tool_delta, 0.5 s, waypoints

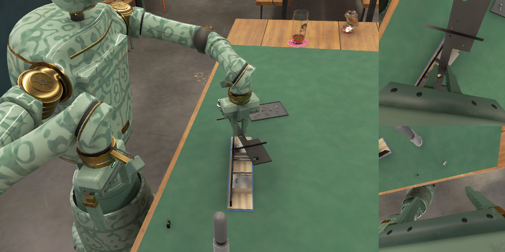R -203 559 480, 0 100 0, -27 0 -96, 110. L 98 733 890, -1 100 0, 97 1 22, 20. Base. Camera 856, -5 62 78, 100 9 0

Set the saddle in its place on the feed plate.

R500500500500500500500 L455479514499499532481 B500500500
